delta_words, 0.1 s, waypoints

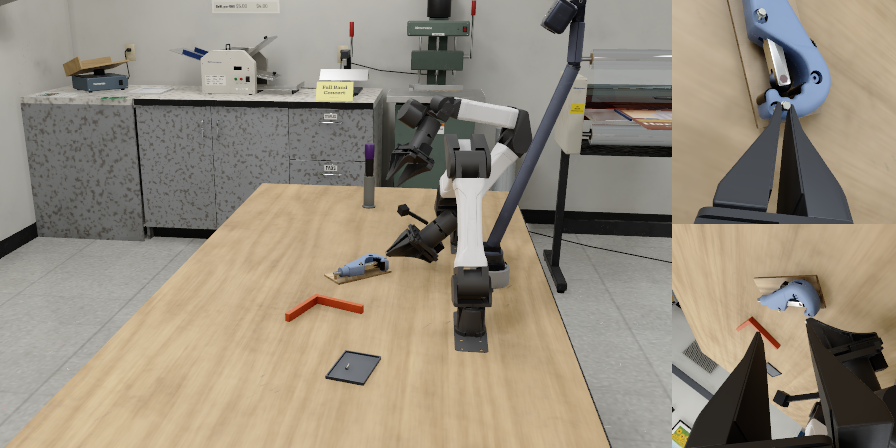R 162 482 1966, -46 79 -41, 76 59 28, 33. L 143 635 1787, -72 68 9, -14 -27 95, 6. Camera 693, 0 30 95, 100 0 0

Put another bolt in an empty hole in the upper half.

R right 0 tipaway 0 open 1 L down 3 tipright 1 close 5
